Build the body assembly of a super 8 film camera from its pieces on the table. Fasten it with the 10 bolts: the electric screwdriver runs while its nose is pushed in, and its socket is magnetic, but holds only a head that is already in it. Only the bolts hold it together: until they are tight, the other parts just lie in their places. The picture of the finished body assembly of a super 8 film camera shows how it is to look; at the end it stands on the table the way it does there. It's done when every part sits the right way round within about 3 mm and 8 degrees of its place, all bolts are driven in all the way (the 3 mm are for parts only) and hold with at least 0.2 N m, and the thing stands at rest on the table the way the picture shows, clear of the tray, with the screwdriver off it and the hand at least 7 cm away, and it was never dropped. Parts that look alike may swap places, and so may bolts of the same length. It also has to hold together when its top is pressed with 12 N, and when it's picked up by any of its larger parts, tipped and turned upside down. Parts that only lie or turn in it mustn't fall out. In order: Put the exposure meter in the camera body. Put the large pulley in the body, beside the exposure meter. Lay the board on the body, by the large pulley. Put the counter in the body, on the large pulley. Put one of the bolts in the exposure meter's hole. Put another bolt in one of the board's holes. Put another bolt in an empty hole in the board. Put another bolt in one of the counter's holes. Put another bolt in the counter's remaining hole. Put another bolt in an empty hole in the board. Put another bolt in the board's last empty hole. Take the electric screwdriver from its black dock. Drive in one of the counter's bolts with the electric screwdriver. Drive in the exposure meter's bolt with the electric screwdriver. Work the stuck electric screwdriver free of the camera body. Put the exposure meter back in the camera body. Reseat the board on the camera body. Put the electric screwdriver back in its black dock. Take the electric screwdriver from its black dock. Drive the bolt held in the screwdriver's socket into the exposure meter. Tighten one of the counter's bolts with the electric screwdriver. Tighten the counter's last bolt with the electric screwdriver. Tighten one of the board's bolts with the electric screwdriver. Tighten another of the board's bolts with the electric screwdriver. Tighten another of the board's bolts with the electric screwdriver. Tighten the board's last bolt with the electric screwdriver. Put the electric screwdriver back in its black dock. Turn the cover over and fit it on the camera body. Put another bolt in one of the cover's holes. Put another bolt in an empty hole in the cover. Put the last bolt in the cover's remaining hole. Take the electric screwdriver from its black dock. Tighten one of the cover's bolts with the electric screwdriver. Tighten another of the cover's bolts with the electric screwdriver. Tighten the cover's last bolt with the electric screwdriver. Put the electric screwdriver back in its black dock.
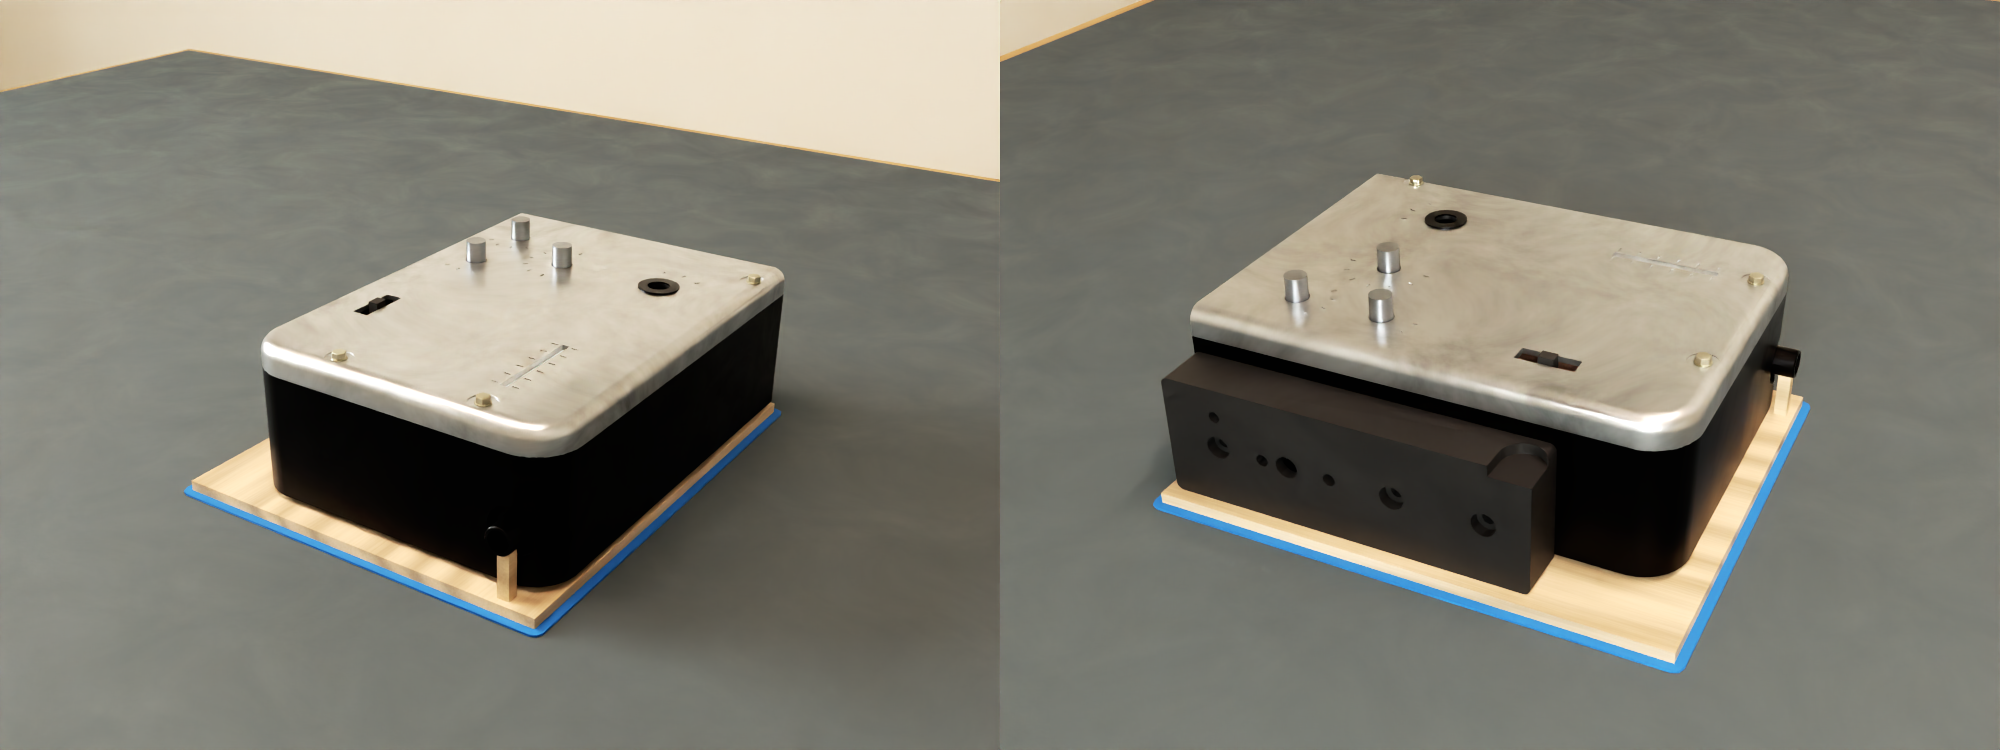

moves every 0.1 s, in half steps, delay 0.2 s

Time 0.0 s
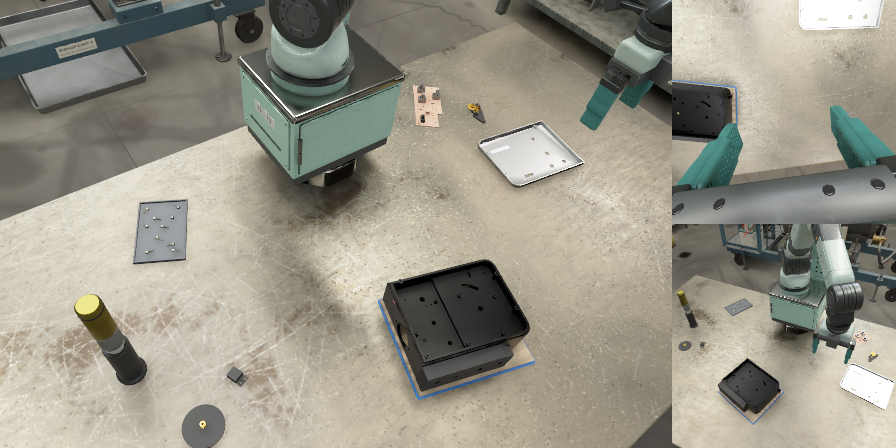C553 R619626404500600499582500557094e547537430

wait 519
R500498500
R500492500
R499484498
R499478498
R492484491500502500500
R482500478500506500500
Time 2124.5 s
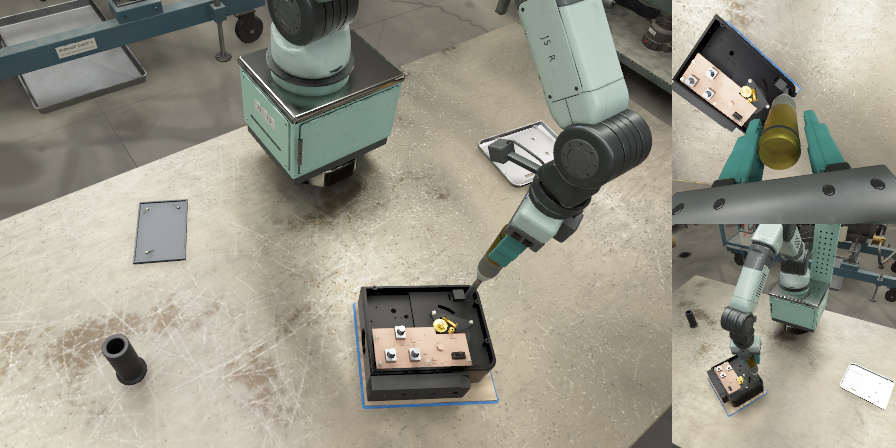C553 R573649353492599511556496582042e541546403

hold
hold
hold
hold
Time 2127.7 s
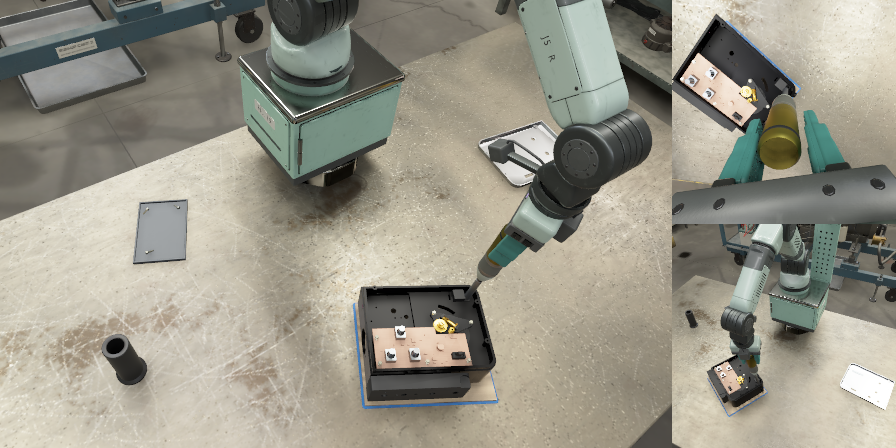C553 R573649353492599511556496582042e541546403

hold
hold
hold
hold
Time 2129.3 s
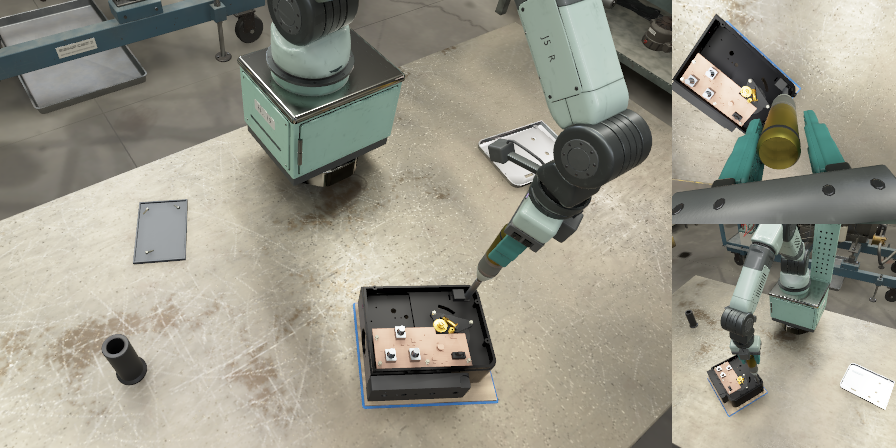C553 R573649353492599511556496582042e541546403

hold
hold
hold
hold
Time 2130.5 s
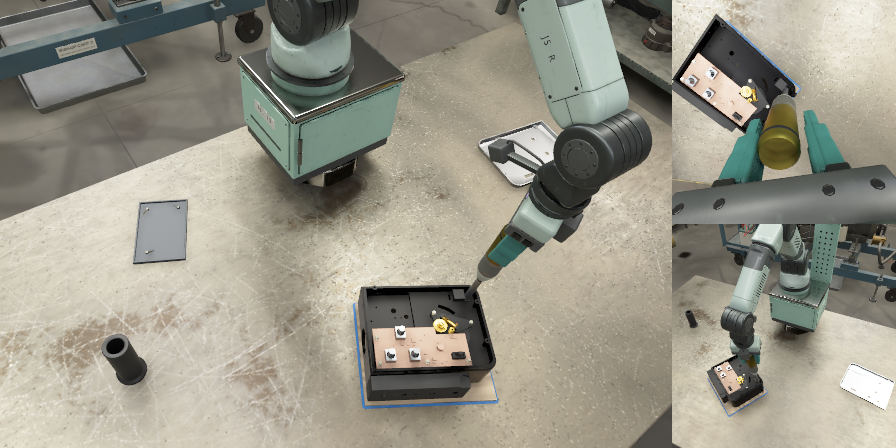C553 R573649353492599511556496582042e541546403

hold
hold
hold
hold
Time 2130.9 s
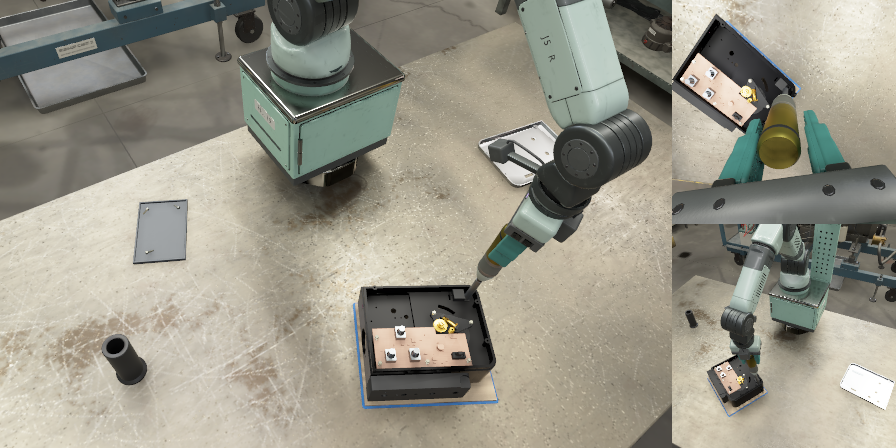C553 R573649353492599511556496582042e541546403

hold
hold
hold
hold
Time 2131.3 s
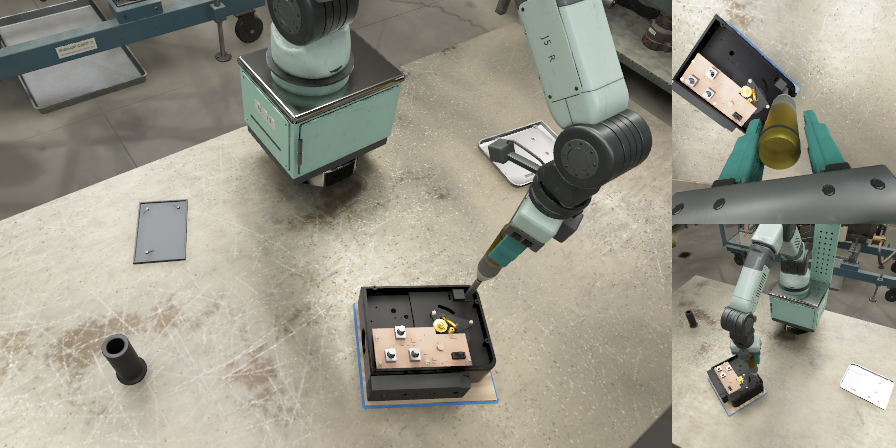C553 R573649353492599511556496582042e541546403

hold
hold
hold
hold
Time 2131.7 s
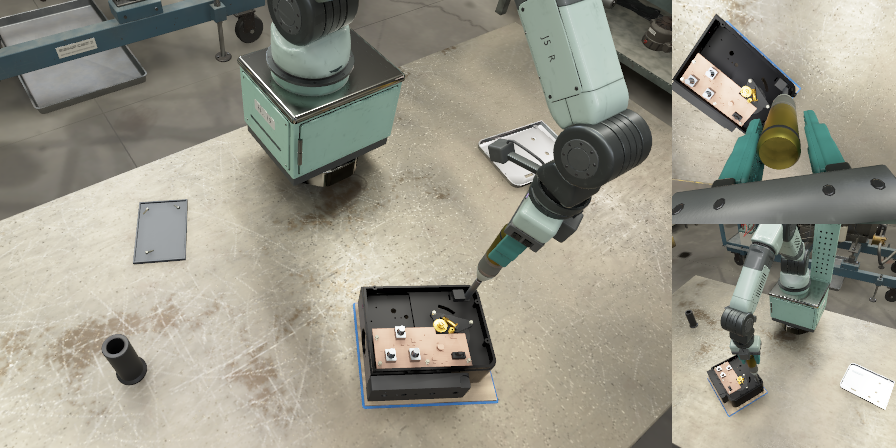C553 R573649353492599511556496582042e541546403

hold
hold
hold
hold
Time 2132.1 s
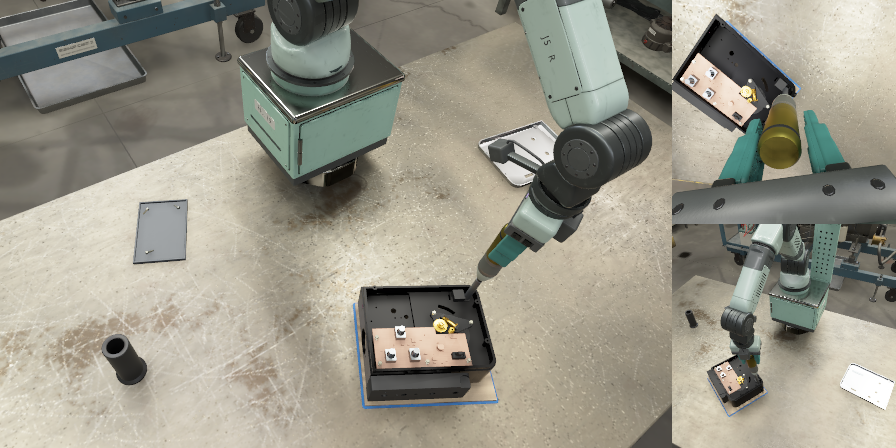C553 R573649353492599511556496582042e541546403

hold
hold
hold
hold
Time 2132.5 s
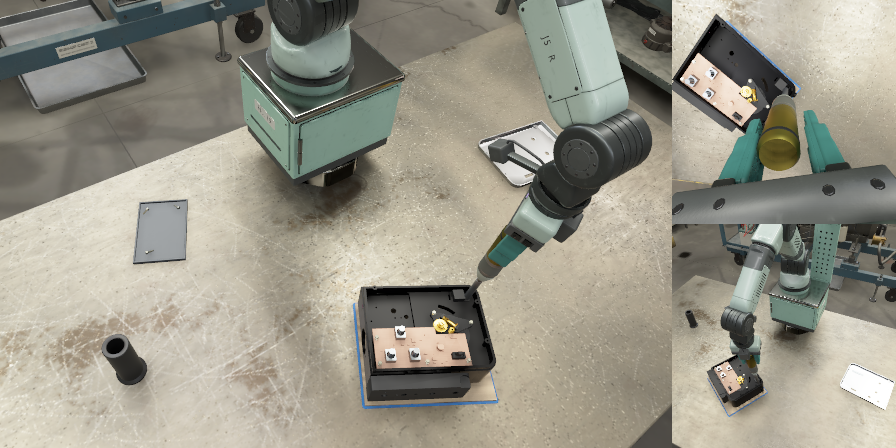C553 R573649353492599511556496582042e541546403

hold
hold
hold
hold
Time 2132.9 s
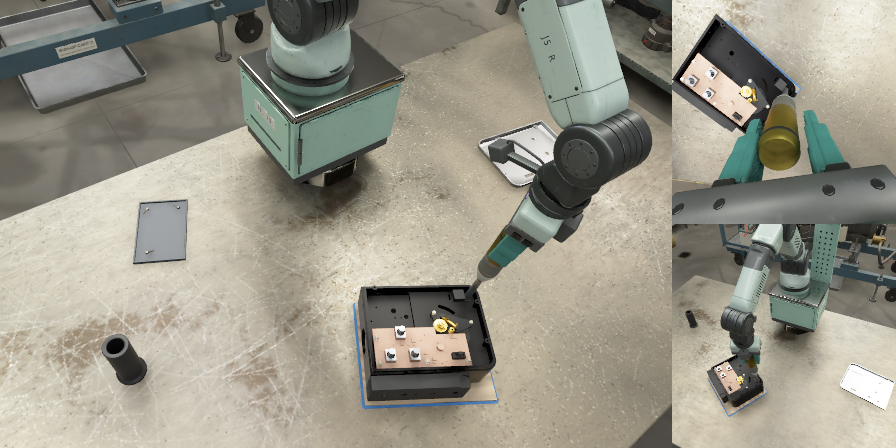C553 R573649353492599511556496582042e541546403

hold
hold
hold
hold
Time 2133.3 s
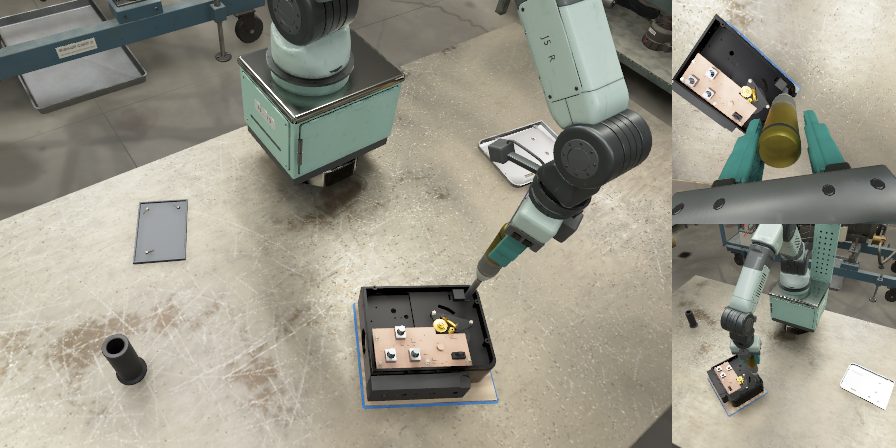C553 R573649353492599511556496582042e541546403

hold
hold
hold
hold
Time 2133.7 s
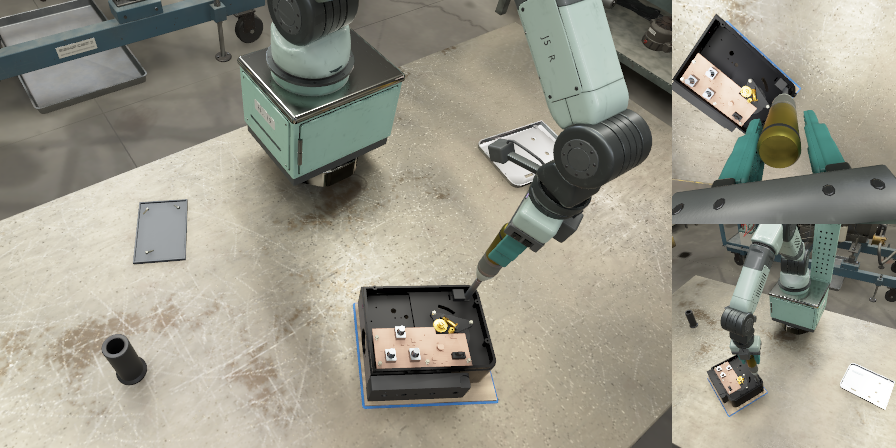C553 R573649353492599511556496582042e541546403

hold
hold
hold
hold
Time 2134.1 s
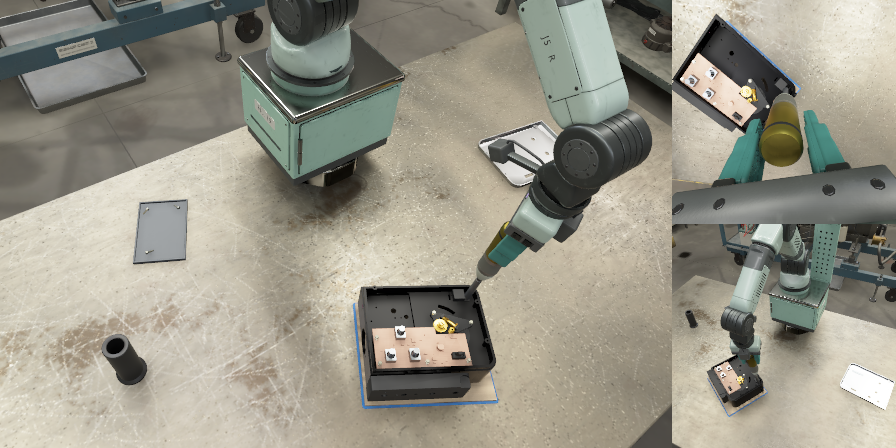C553 R573649353492599511556496582042e541546403

hold
hold
hold
hold
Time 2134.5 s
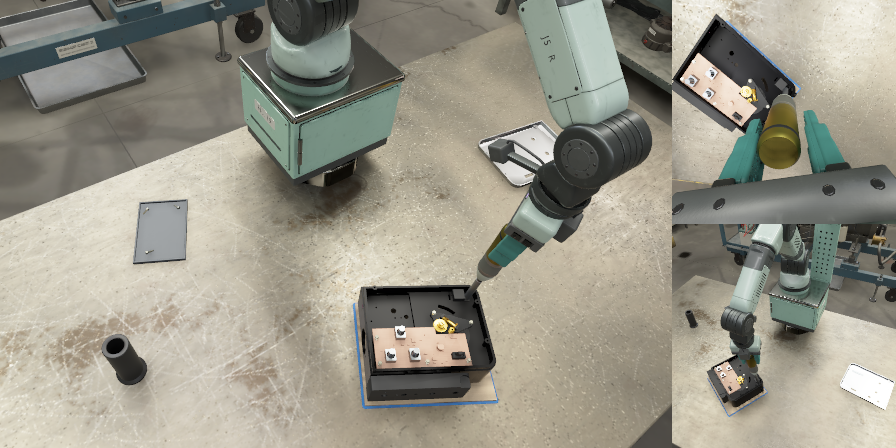C553 R573649353492599511556496582042e541546403

hold
hold
hold
hold
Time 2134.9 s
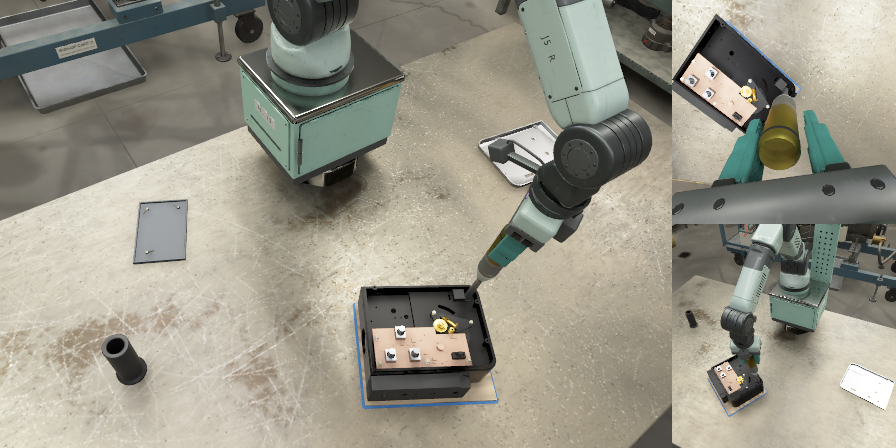C553 R573649353492599511556496582042e541546403

hold
hold
hold
hold
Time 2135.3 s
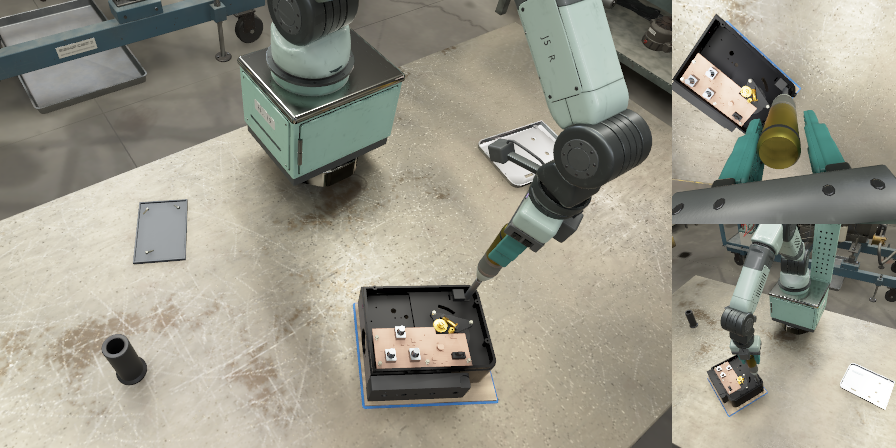C553 R573649353492599511556496582042e541546403

hold
hold
hold
hold
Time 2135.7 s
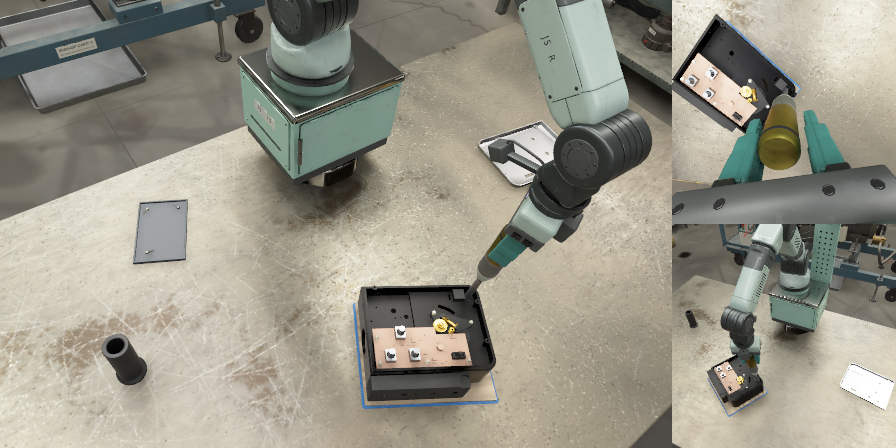C553 R573649353492599511556496582042e541546403

hold
hold
hold
hold
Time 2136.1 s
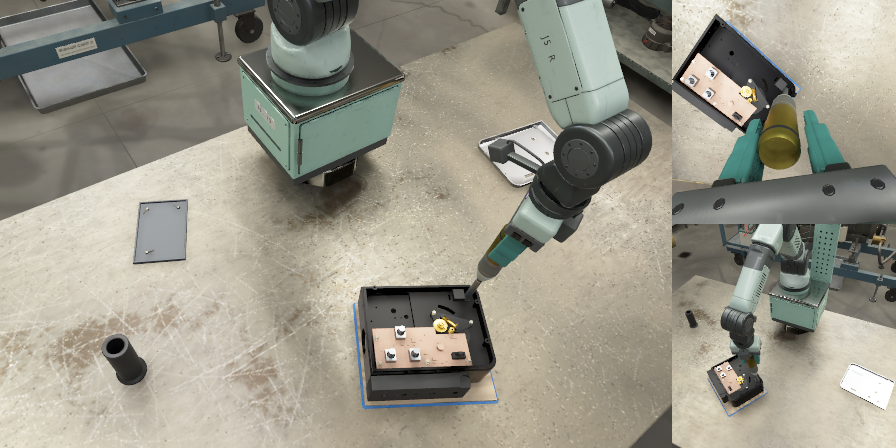C553 R573649353492599511556496582042e541546403

hold
hold
hold
hold
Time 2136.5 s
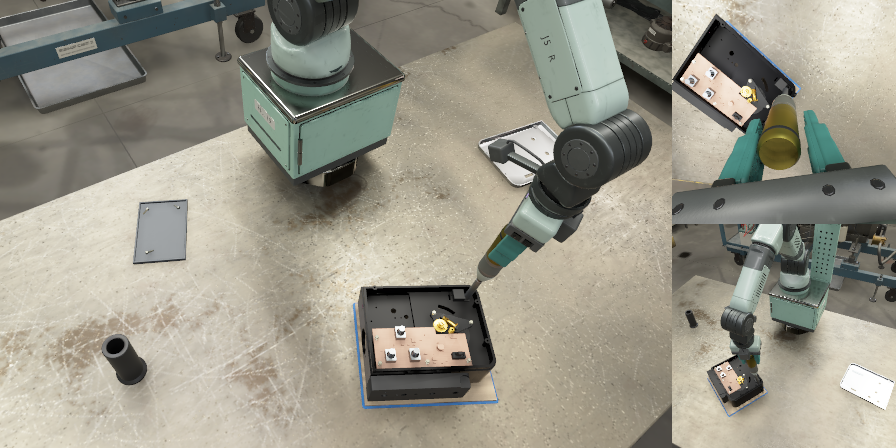C553 R573649353492599511556496582042e541546403

hold
hold
hold
hold
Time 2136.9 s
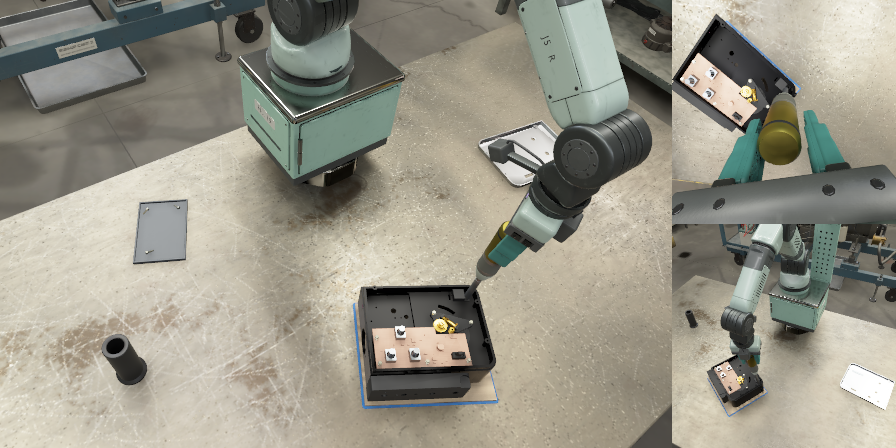C553 R573649353492599511556496582042e541546403

hold
hold
hold
hold
